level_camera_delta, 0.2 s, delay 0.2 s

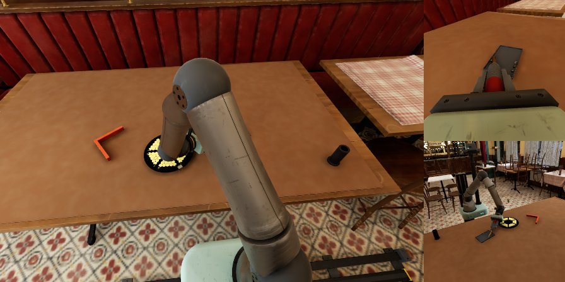R -7 606 538, 62 40 67, 74 0 -68, 30. Base. Camera 652, 0 77 64, 100 0 0

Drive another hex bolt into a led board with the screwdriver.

R526500509500500500470 B500500500
